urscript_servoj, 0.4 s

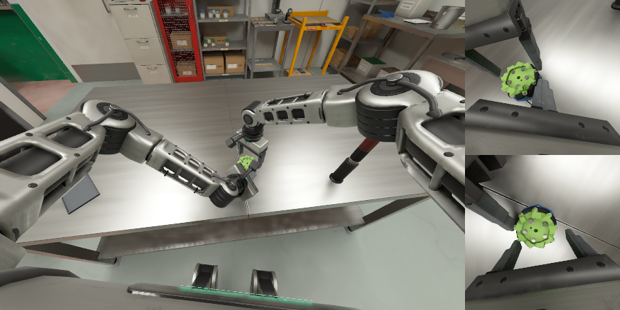R joints 88 3 -123 62 104 -61 -84, 509 -28 36, 1 -2 -100, 65 76 -1, 89. L joints 76 13 -128 102 -2 -56 -99, 440 -41 21, 68 -41 -60, -71 -58 -40, 0. Torso joints 409. Base. Head 5 50. Camera 116 6 518, 64 6 -77, 9 -100 0
servoj([1.5336, 0.0516, -2.1389, 1.0736, 1.8132, -1.0692, -1.4585]) # right
rq_move(50) # right
servoj([1.3189, 0.2333, -2.2273, 1.7878, -0.0411, -0.9843, -1.7329]) # left
rq_move(255) # left
set_torso([0.409])
set_base([0.000, 0.000, 0.0000])
set_head([0.0880, 0.8738])

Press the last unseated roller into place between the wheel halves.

servoj([1.5218, 0.0458, -2.1335, 1.0693, 1.8190, -1.0557, -1.4482]) # right
rq_move(51) # right
servoj([1.3112, 0.2236, -2.2253, 1.7591, -0.0418, -0.9641, -1.7316]) # left
set_base([0.000, 0.000, 0.0001])
